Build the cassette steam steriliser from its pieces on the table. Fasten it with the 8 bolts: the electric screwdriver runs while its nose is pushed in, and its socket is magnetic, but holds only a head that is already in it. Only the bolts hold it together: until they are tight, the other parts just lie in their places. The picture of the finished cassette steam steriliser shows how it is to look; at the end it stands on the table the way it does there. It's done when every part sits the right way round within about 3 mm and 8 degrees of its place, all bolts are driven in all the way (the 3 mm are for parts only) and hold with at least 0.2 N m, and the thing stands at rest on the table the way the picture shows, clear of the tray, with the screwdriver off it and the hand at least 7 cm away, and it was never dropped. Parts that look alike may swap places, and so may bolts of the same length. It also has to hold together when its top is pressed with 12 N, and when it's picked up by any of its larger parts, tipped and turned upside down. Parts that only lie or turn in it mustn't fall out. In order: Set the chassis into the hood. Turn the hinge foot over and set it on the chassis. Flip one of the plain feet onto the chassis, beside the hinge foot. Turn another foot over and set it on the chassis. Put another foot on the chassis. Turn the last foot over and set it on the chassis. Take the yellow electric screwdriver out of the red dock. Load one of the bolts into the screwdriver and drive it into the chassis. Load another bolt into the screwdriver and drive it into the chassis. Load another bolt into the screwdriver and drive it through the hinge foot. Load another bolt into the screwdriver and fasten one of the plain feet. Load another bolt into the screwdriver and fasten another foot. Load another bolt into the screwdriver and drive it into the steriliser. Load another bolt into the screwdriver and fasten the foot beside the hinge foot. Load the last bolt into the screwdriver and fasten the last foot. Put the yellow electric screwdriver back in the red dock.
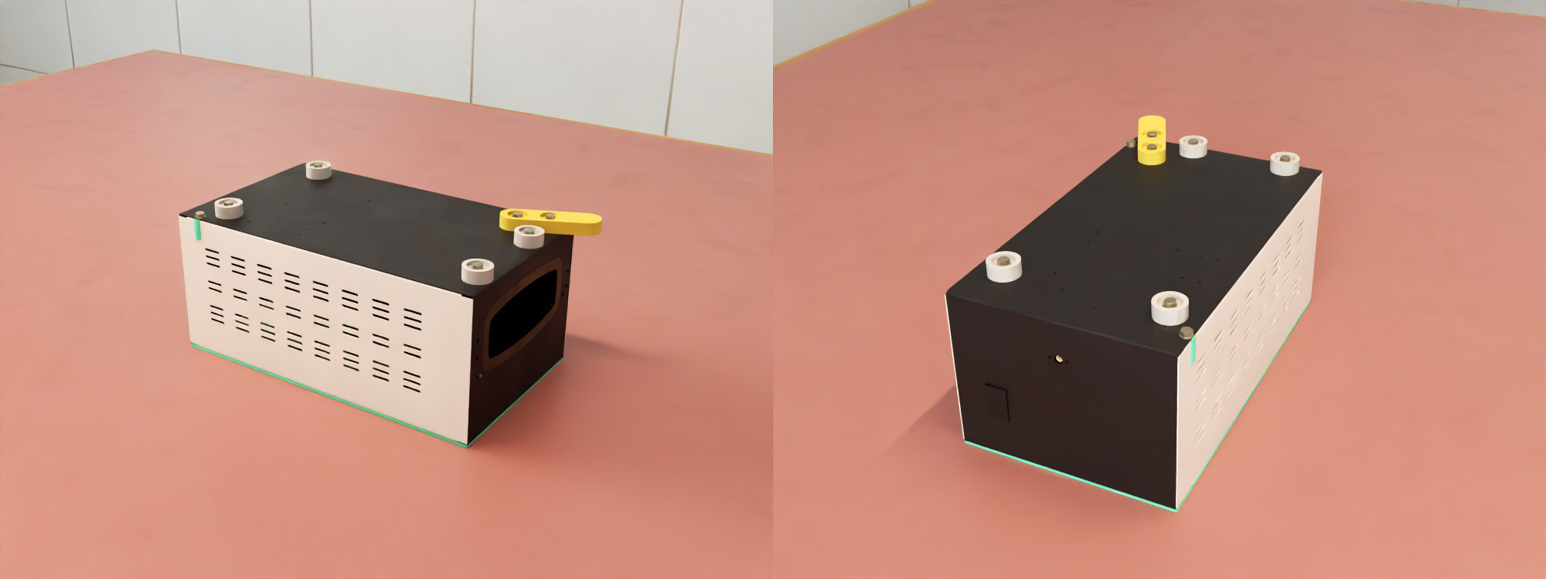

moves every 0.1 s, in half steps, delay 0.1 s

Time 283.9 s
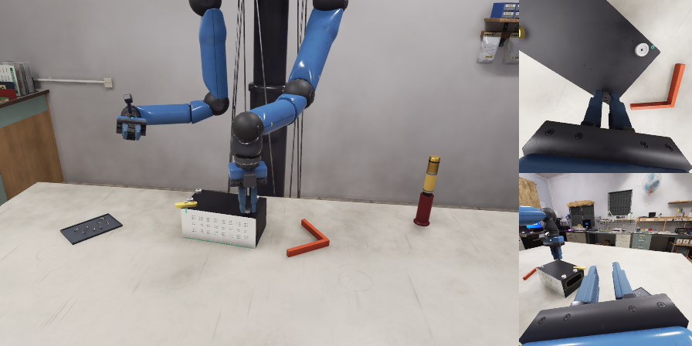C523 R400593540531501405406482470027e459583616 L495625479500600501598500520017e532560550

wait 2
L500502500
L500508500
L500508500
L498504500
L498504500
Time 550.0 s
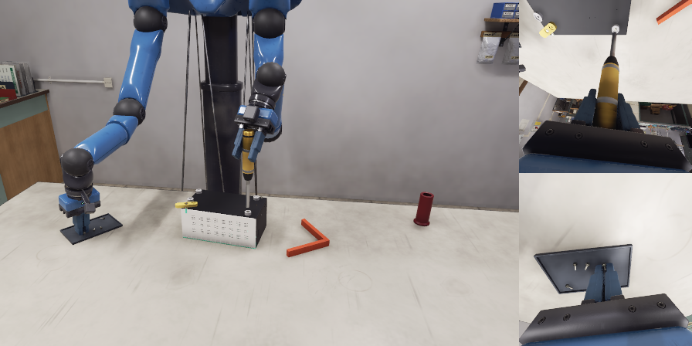C523 R374650489484598512437499423007e393580560 L493585473472577443590501456034e509593567

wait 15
R500500500500500500503
hold
hold
hold
hold
hold
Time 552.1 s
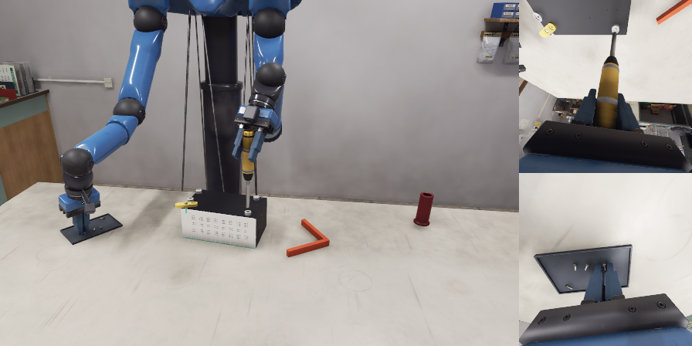C523 R374650489484598512437499423008e393580560 L493585473472577443590501456034e509593567

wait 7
R500492502
R500480502
R498470502
R498464500
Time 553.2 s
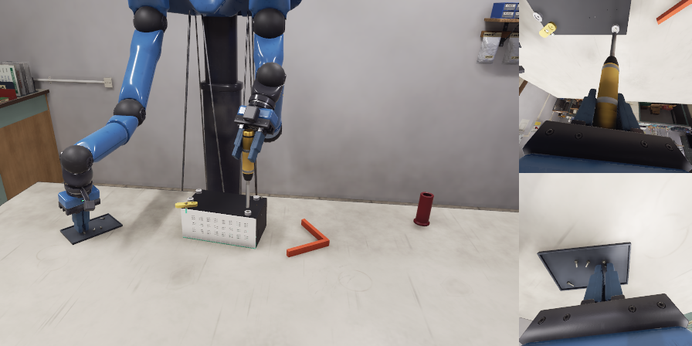C523 R374647489484598512437499423008e393581560 L493585473472577443590501456034e509593567

R498472500
hold
R500498502
hold
hold
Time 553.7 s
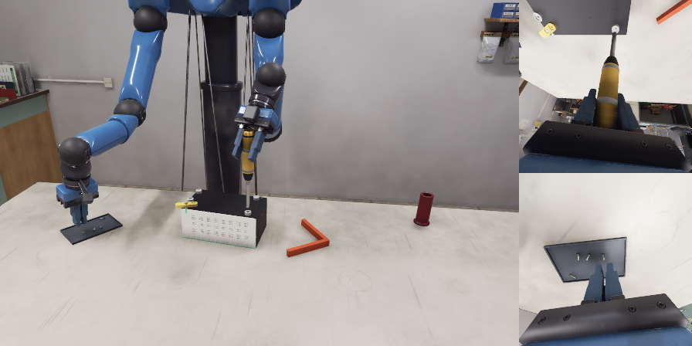C523 R374643489484598512437499423008e393581561 L493585473472577443590501456034e509593567

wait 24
R500496500
R500490500
R500486500
R498490502500498500500
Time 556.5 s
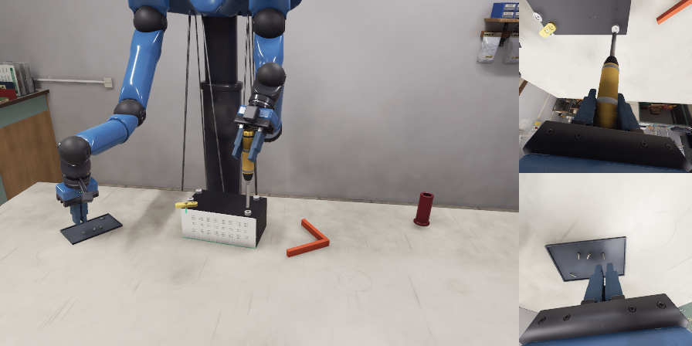C523 R374641489484598512437499423008e393581561 L493585473472577443590501456034e509593567

R498500502
R498516502
R498524502
R500520502
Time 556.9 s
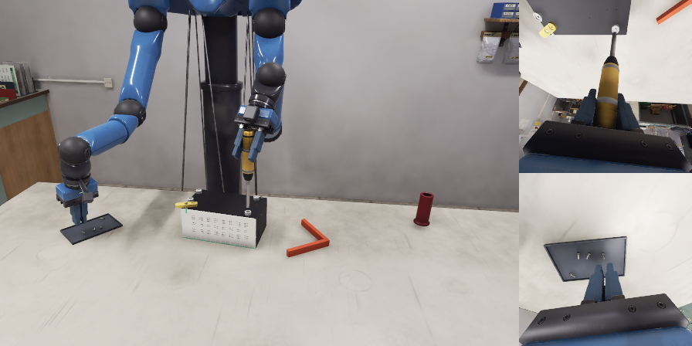C523 R373643489483598512437499422008e393581561 L493585473472577443590501456034e509593567

R500512500
R500504500
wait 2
R500500502
hold
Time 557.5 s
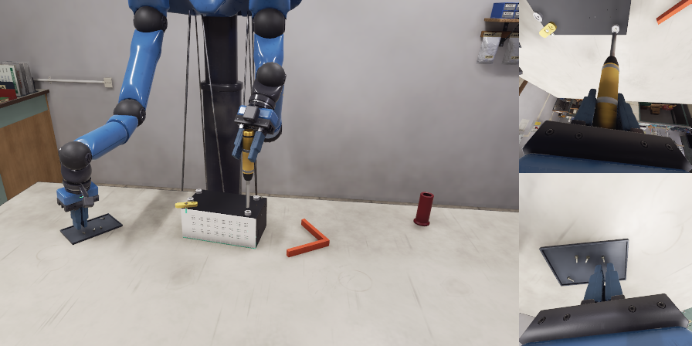C523 R373646489483598512437499422008e393581561 L493585473472577443590501456034e509593567

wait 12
R500500500
R502504500
R502508500
R502508500
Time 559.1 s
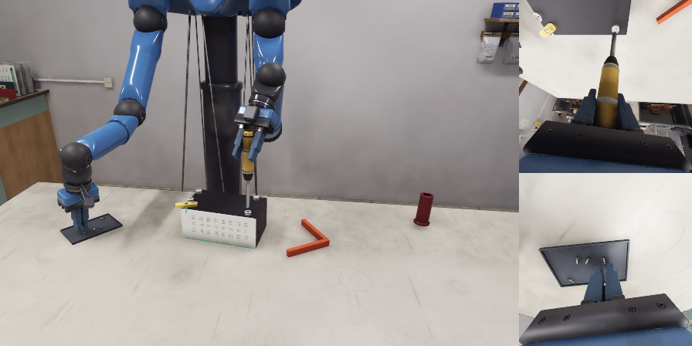C523 R373646489483598512437499422008e393581561 L493585473472577443590501456034e509593567

R502508500
R502510502
R500508502
R500506500
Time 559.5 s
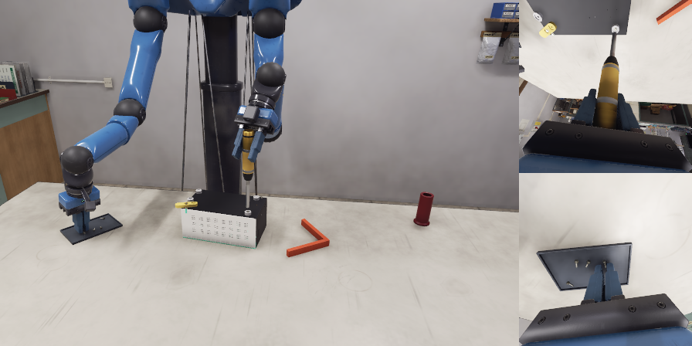C523 R374649489483598512437499422008e393581560 L493585473472577443590501456034e509593567

R500504500
hold
R498502500
R498504500
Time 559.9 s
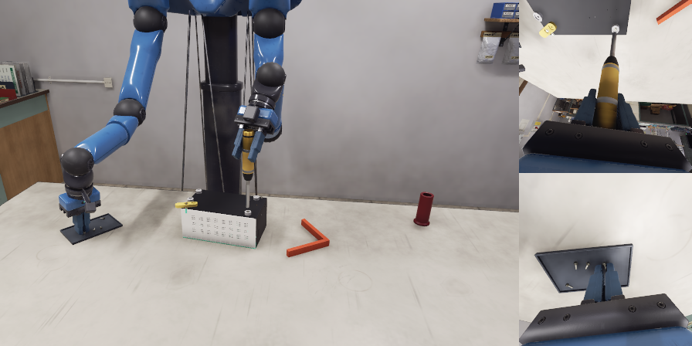C523 R374650489483598512437499422008e394580560 L493585473472577443590501456034e509593567

R500504500
R500500500
hold
hold
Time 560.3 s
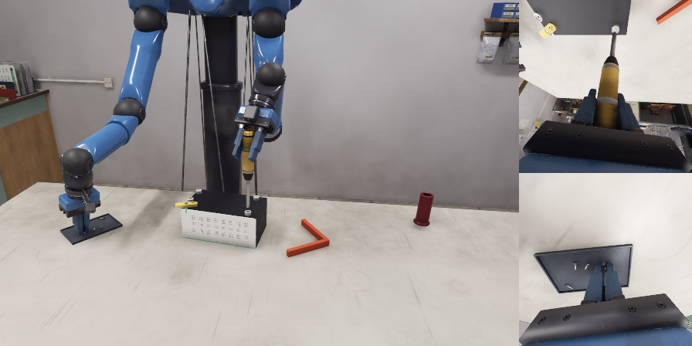C523 R374650489483598512437499422008e393580560 L493585473472577443590501456034e509593567

hold
hold
hold
hold
R500500502500500500497
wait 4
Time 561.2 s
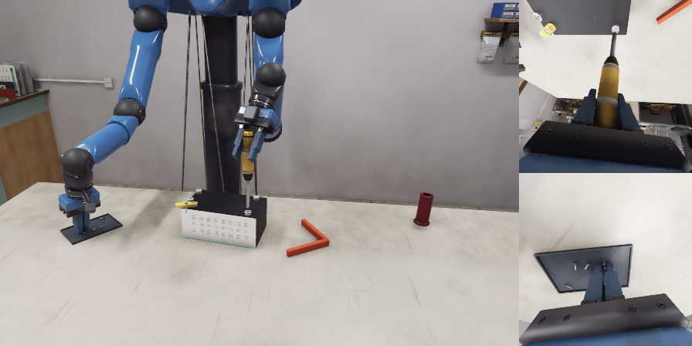C523 R374650489483598512437499422007e393580560 L493585473472577443590501456034e509593567

R500500500500500500505
hold
hold
hold
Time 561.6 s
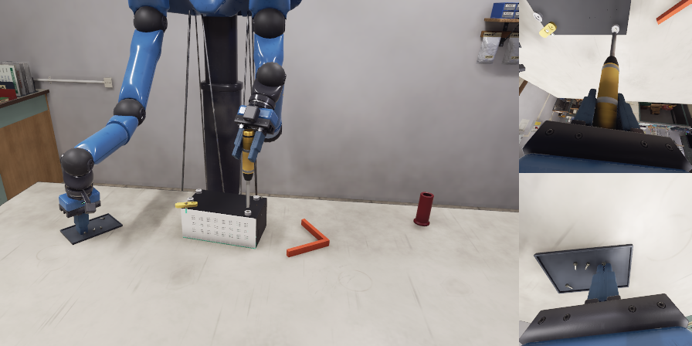C523 R374650489483598512437499422001e393580560 L493585473472577443590501456034e509593567

hold
hold
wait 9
R500496502 L500496502
R500488502 L500490502
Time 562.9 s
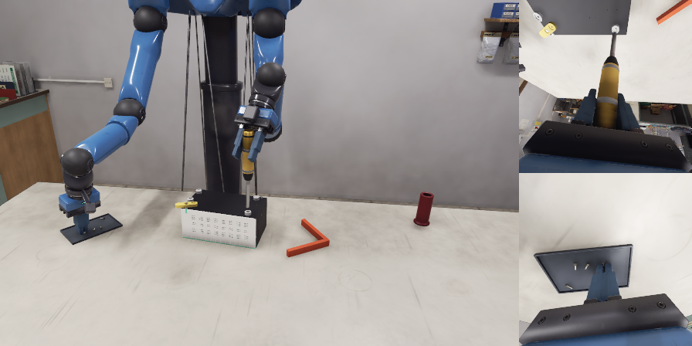C523 R374650489483598512437499422003e393580560 L493585473472577443590501456034e509593567

R500476502498498498500 L490486503
R502466502496498496500 L472484508500502500500
R508464503489498489500 L451482517500504500500
R519464509478494477500 L430484525500506500500
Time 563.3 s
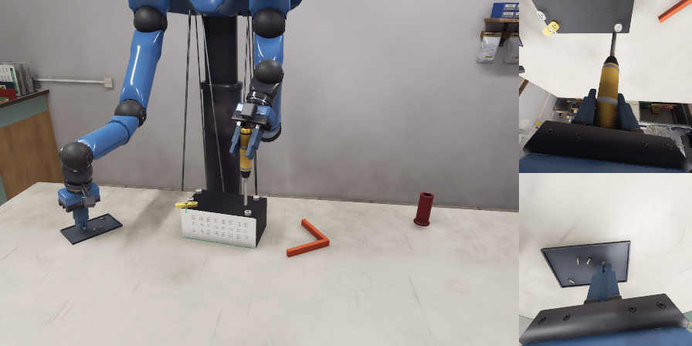C523 R374645489485598510438499422003e393582562 L490583474471577443590501456034e508592566

R531470516467490464500 L414486530500508500500
R544476523459486451500 L404486533500508500500
R556478530454484441500 L402488531500508500500
R562476534455484433500 L402490531500508500500
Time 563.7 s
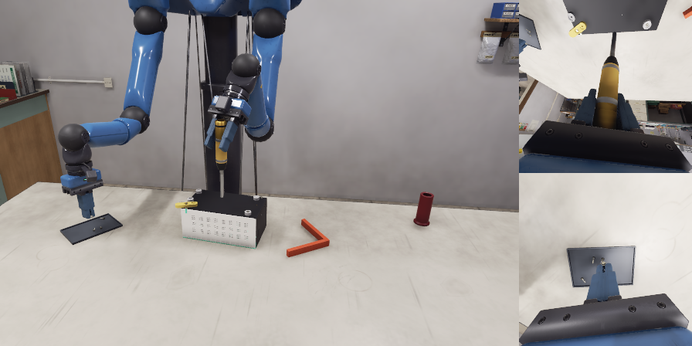C523 R381638493511599487443495418003e392592577 L472580480469577445587500451034e501592567

R565474536457486429500 L402490533502508500500
R565470536459490427500 L402492533502510502500
R559468538461494431500 L400494533500510502500
R549466537466498436500 L400492533500508500500
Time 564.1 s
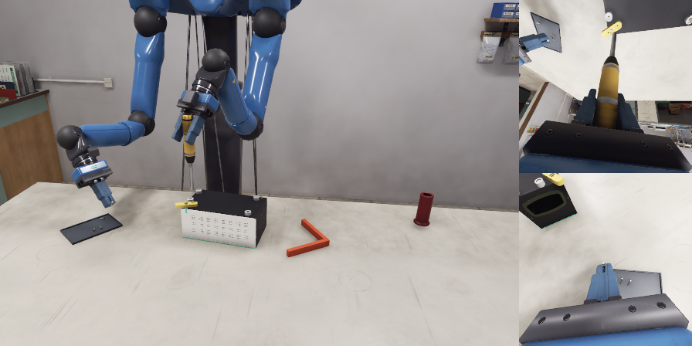C523 R395633500559571462449496414003e391599596 L450579487465578448584501446034e491591568

R536472532474500446500 L402492533500508500500
R524482522483502461500 L406492533500508500500
R513492513490502477500 L406492531500508500500
R504496506 L404492529500508500500
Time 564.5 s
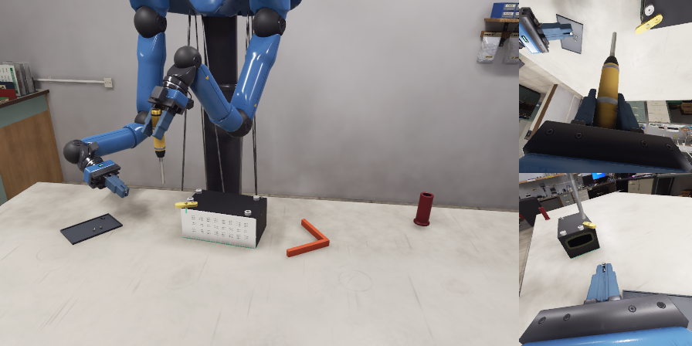C523 R403627507580534451448498414003e394601606 L428578494462578450581500441034e481589570

L406494527500508502500
R500500500500500498500 L412500526500508502500
L429508523500506500500
L453516517500504500500
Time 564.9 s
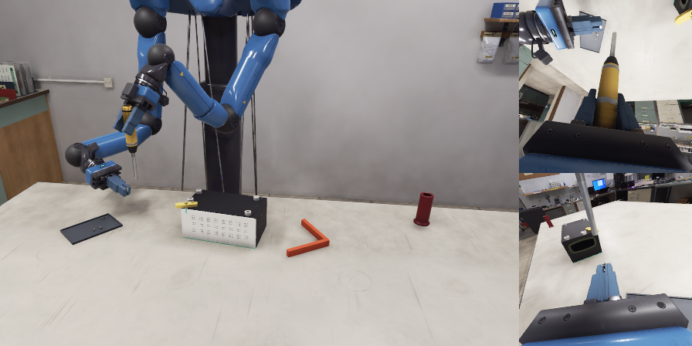C523 R404627508581530450448499415003e394601606 L406577499459578452577501436034e472586571

L475518512
L492516507
L500510502
hold
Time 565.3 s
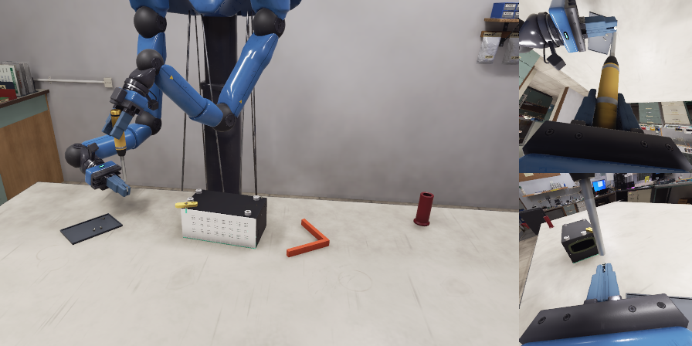C523 R403627508581530450448500415003e394601606 L399581502458578453576501435034e470586573

hold
L502498502
hold
hold
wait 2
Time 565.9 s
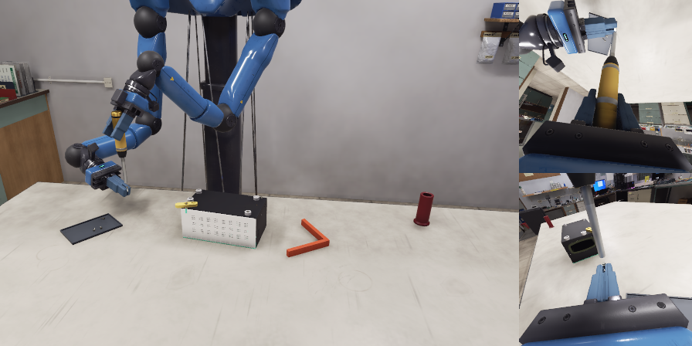C523 R403627508581530450448500415003e394601606 L400582502458578453576501435034e470586573

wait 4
L502506502
L502514504
L502514504
L502510502
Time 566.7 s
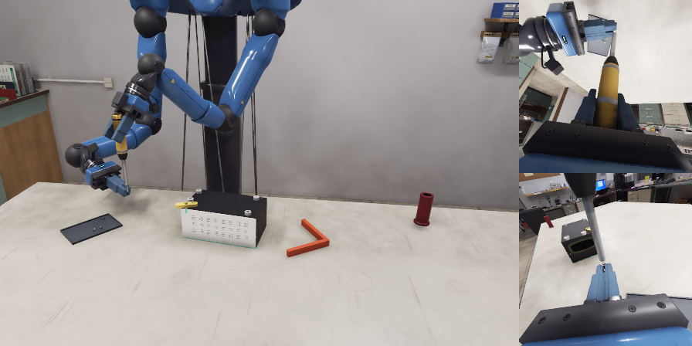C523 R403627508581530450448500415003e394601606 L400584502458578453576501435034e471587574

L502506500
L502506500
L502506502
R502496500 L502506502
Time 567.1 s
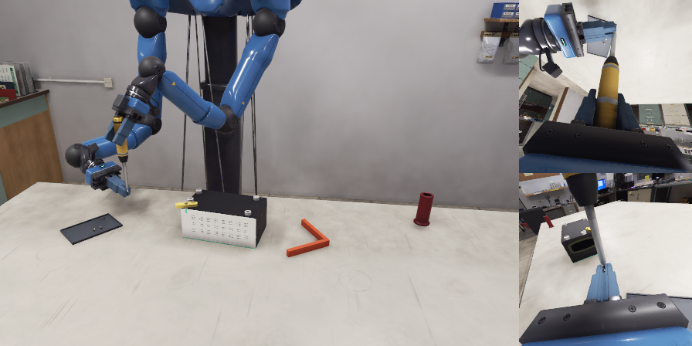C523 R404627508581530450448500415003e394601606 L400586502458577453576501435034e472588575

R502494500495500492500 L500506502
R502494500489500485500 L500506502
R502496498487500481500
R502496498487500479500
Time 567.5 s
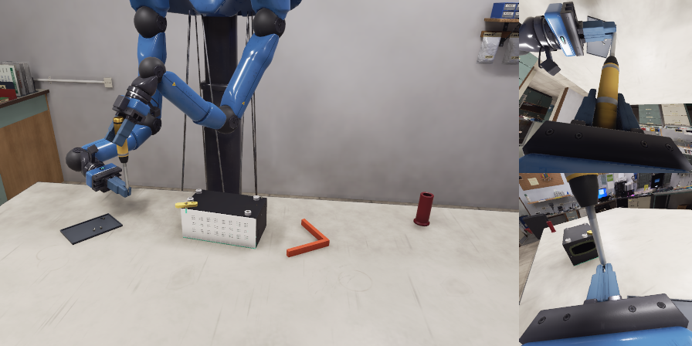C523 R404627508583522449448499415003e394601606 L400586502458578452576501435034e472588575

R502494500487500479500
R502494500487500479500
R502496498489500479500
R502496498489500481500 L500506500
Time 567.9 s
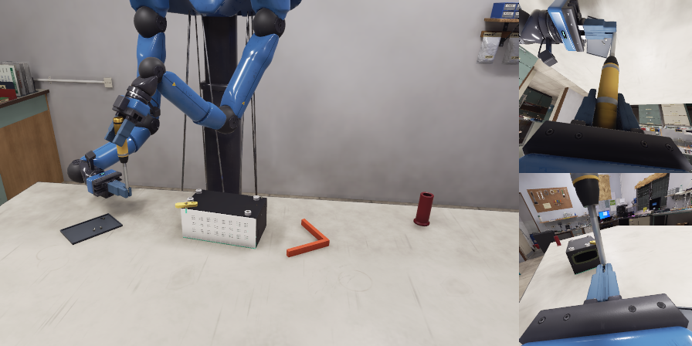C523 R404627507585504448448500415003e392601604 L400586502458577452576501435034e472588575

R502496500493500488500 L502508500
L502508502
R502496500498500498500 L504510502
hold
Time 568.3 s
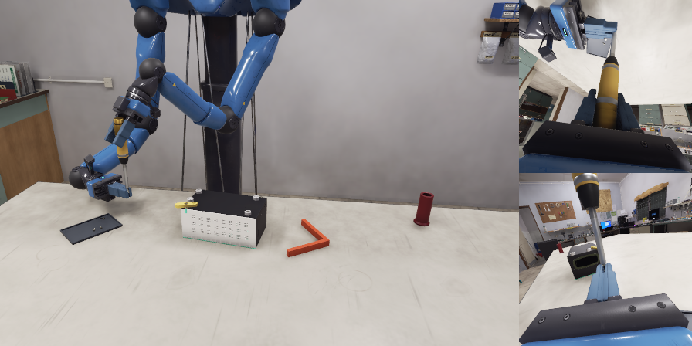C523 R405628507585496448448500415002e391601602 L400587502458577452576501435034e472588575

hold
L500508504
R500494502502500502500
R498494502502500506500 L498506502
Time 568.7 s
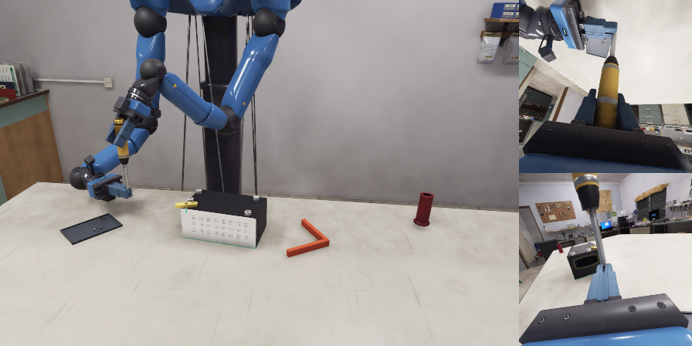C523 R405628507585496448448500415002e391601602 L400587502458577452576501435034e473589575

R498494502503500508500 L498506500
R498496500505500510500 L498508500
R500496500505500508500 L500508500
R502496502502500504500
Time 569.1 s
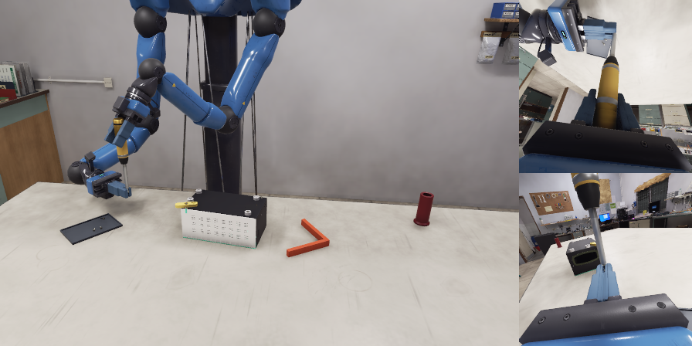C523 R404627507585504448448499415002e392601604 L400587502458577452576501435034e472588575

R502496502500500500500 L502504502
R502494500498500496500 L500500502
R500494500495500492500 L500500502
R500496500495500492500 L500500502
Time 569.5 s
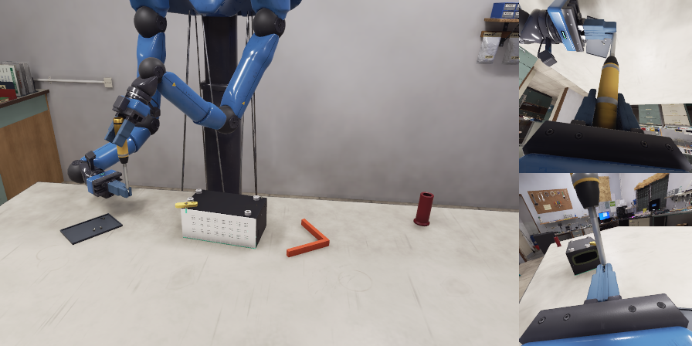C523 R405627507585504448448500415002e392601604 L400586502459577452576501435034e472588575

R500496500496500494500
L500502502
hold
hold
hold
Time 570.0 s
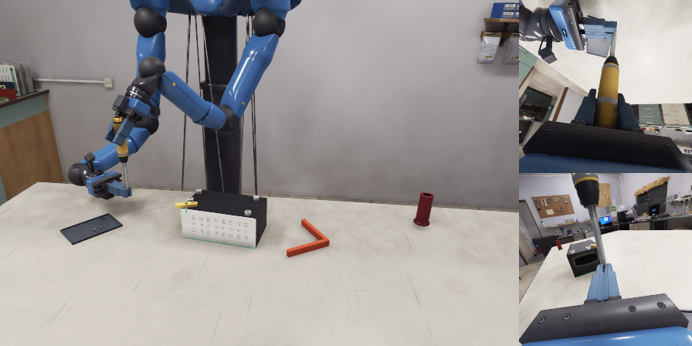C523 R405627507585501448448500415002e392601603 L400586502458577452576501435034e472588575

hold
L500498502
L502494502
L502486502
L502480500
L500476500
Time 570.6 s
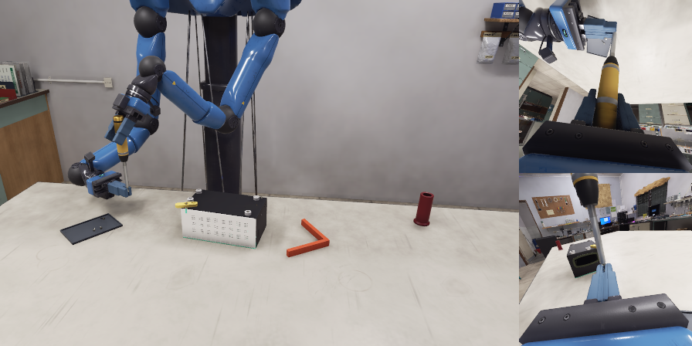C523 R405627507585500448448499415002e392601603 L400585503458578452576501435034e472588575

L500478500
L500504502
L502512502
R500498500
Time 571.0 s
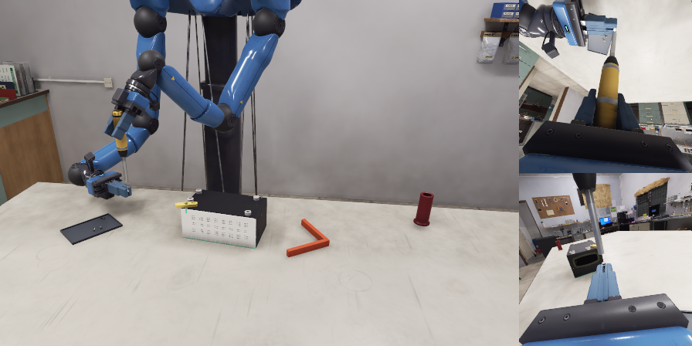C523 R405627507585500448448500415002e392601603 L400583502458578453576501435034e471587574

hold
hold
hold
L498502500
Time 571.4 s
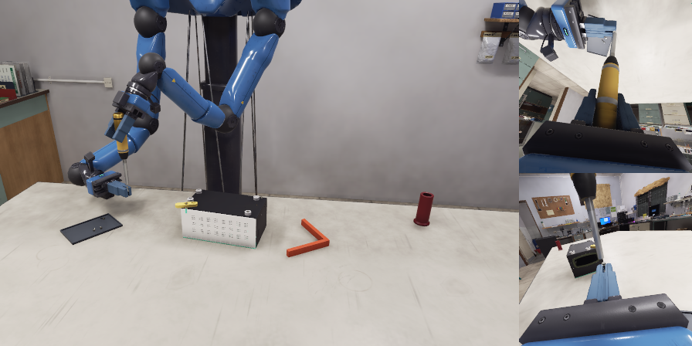C523 R405627507585500448448500415003e392601603 L401583502458578453576501435034e471587574

L498510500
L498506500500500498500
L498490502
L498480502
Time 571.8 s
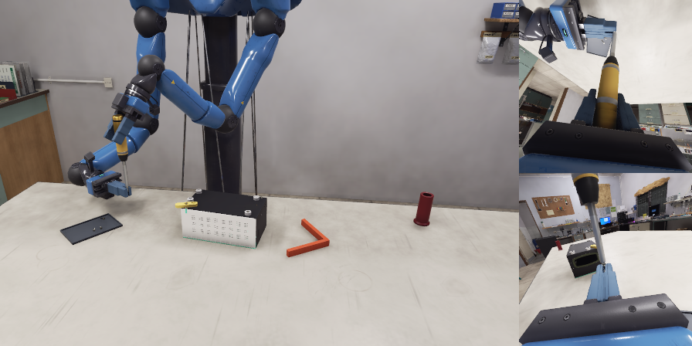C523 R405627507585500448448500415003e392601603 L400585502459578453576500435034e471587574

L500478502
L502482500
L502490500
hold
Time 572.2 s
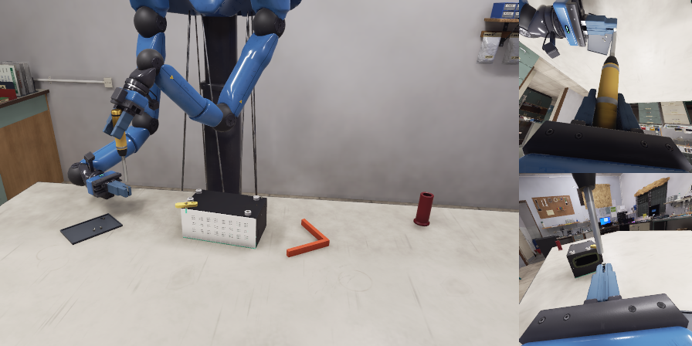C523 R404627507585500448448500415003e392601603 L400581502459578453576500435034e470586573

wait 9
L502500502
L502512500
L502520500
L502518500
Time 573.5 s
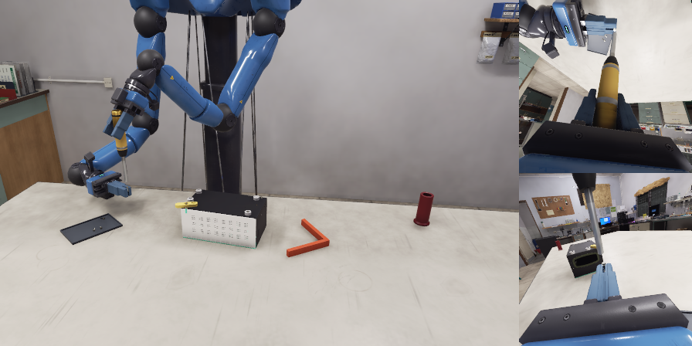C523 R404627507585500448448500415003e392601603 L400582502459578452576500435034e470586573

L500510500
L500506502
L500506504
L500504502
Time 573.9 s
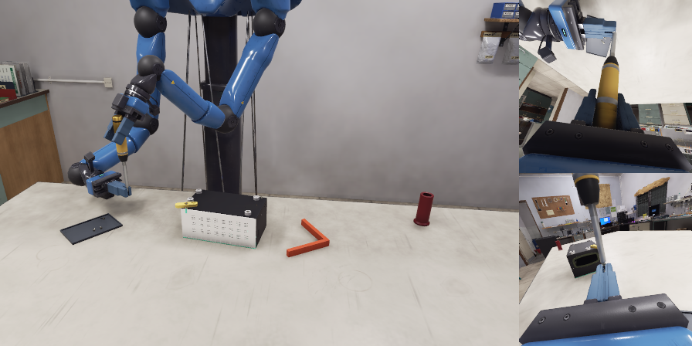C523 R405627507585500448448500415003e392601603 L400585502459578453576500435034e471587574

L502506500
R500496500500500502500
L502506502
L500508502
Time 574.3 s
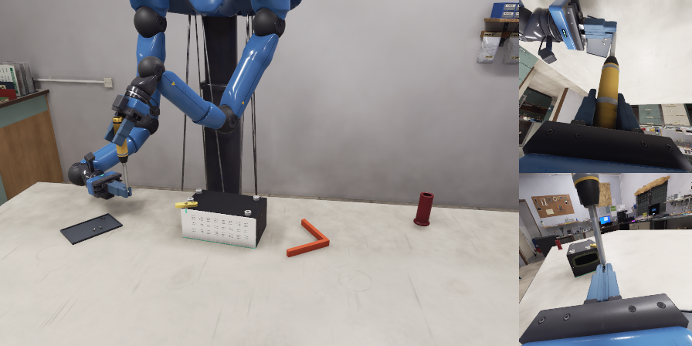C523 R405627507585501448448499415003e392601603 L400586502459578453576501435034e472588575

R500496502500500500500 L500510502
L502510502
hold
R500496500
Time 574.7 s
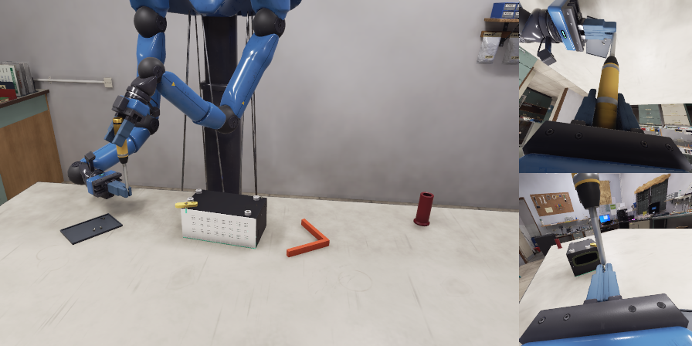C523 R405627507585502448448499415003e392601604 L400587502459578452576500435034e472588575

R500496500500500500500 L500506502
R500496500502500504500 L498506502
R500496502502500506500 L498506500
R500494502505500508500 L500506498
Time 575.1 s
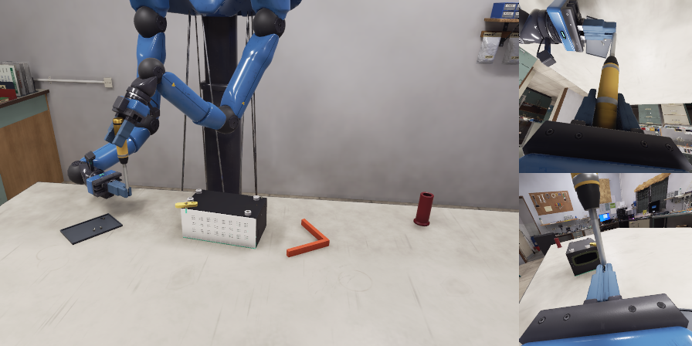C523 R404627507585505448447500415003e392601604 L400587502459578452576500435034e472588575

R500496502505500510500
R500496500503500508500 L502504500
R500494500500498500500 L502504502
R502496500495498490500 L500500504
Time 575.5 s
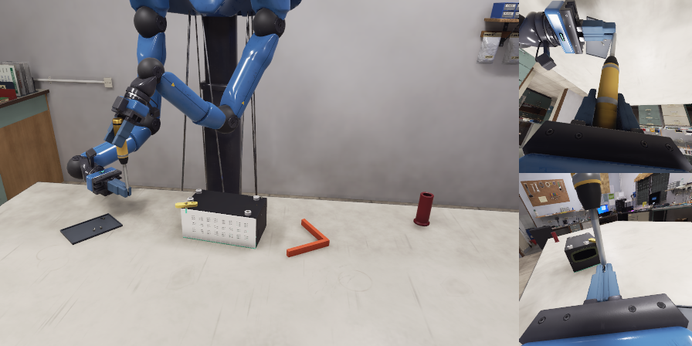C523 R404627507584512447447499415003e393601605 L400587502459578453576500435034e472588575

R502496502491500485500 L500498504
R502496500491500487500 L500498502
R502496500493500490500 L500498502
hold
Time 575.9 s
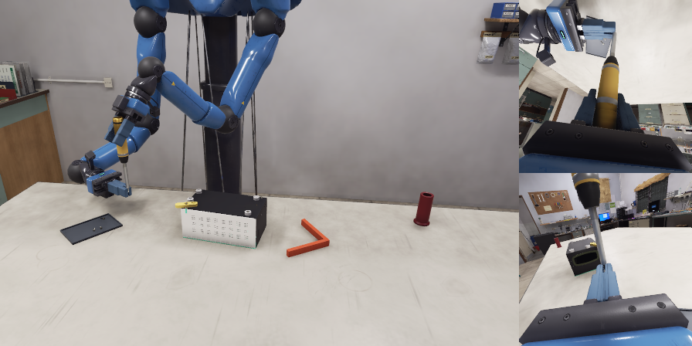C523 R405627507585503447447499415003e392601604 L400586502459578452576500435034e472588575

hold
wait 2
R500498500
R500498500500500498505
hold
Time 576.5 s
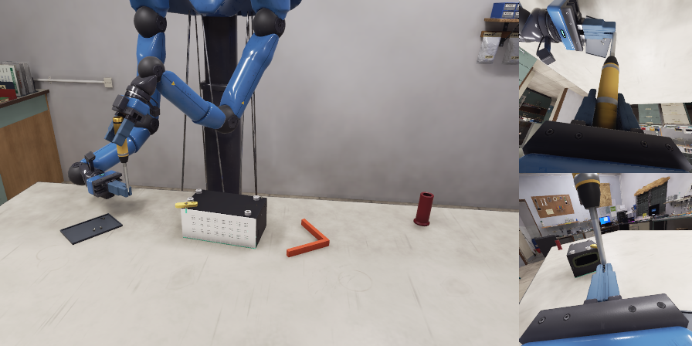C523 R405627507585501447447499415003e392601604 L400586502459578452576500435034e472588575

hold
hold
hold
hold
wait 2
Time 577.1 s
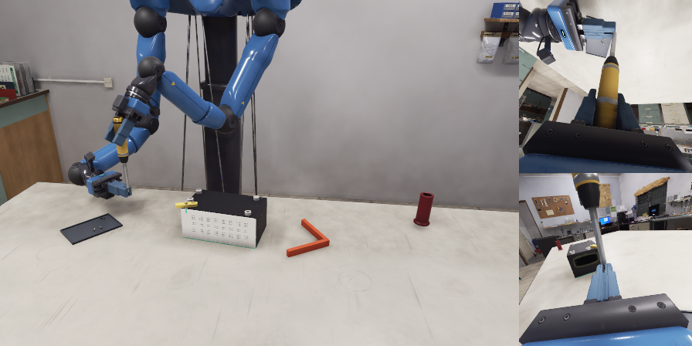C523 R405627507585500447447500415005e392601603 L400586502459578452576500435034e472588575

hold
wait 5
L500494500
L502488500
L502482500
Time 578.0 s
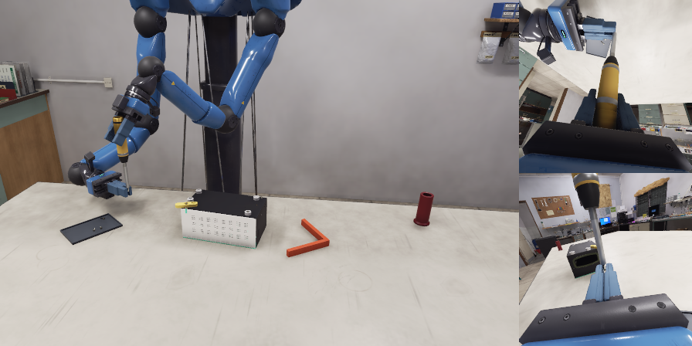C523 R405626507585500447447500415005e392601603 L400586502459578453576500435034e472588575

L500476500
L500474500
L500478502
L500488502
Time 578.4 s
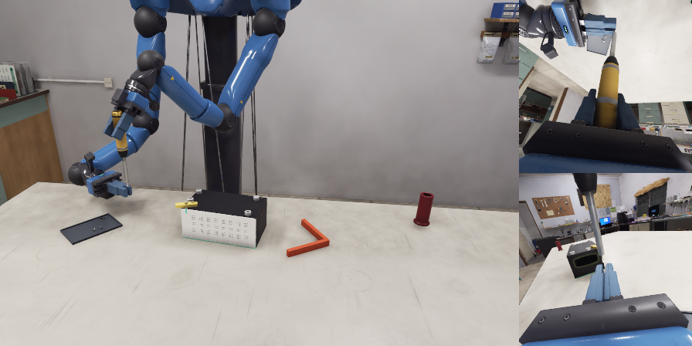C523 R405626507585500447447500415005e392601603 L400581502459578453576500435034e470586573

hold
hold
hold
hold
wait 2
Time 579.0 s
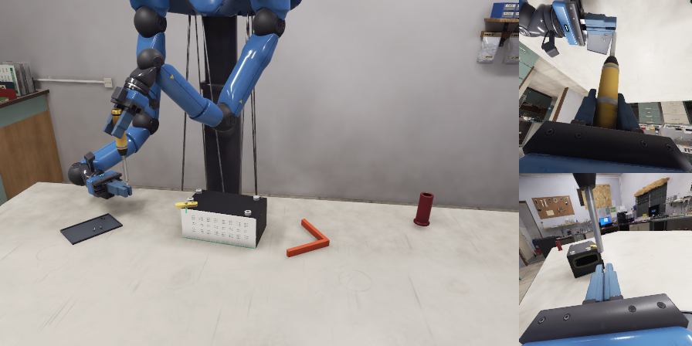C523 R405627507585500447447500415005e392601603 L400581502459578453576500435034e470586573

hold
hold
hold
hold
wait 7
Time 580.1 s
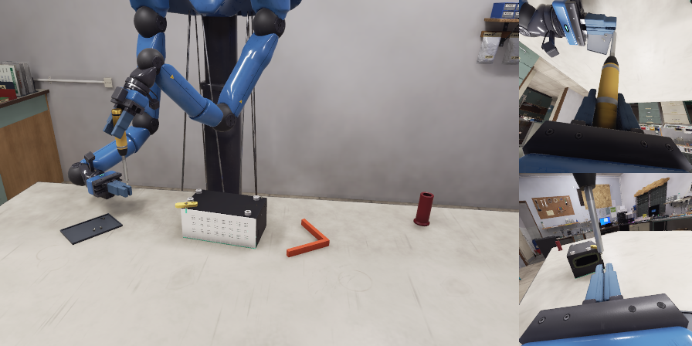C523 R405627507585500447447500415005e392601603 L400581502459578453576500435034e470586573

hold
hold
hold
hold
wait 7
